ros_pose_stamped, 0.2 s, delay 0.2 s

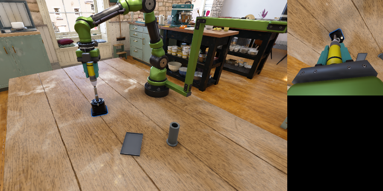R 396 -57 207, 0 2 -100, -83 55 1, 34. Camera 601 621 494, -53 -67 -52, -79 61 1
pose: {position: {x: 0.3959, y: -0.0565, z: 0.2066}, orientation: {x: -0.472, y: 0.881, z: 0.007, w: 0.005}}
gripper: {position: 0.0343}

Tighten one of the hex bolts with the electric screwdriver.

pose: {position: {x: 0.3962, y: -0.0575, z: 0.1988}, orientation: {x: -0.472, y: 0.881, z: 0.002, w: 0.005}}
gripper: {position: 0.0003}
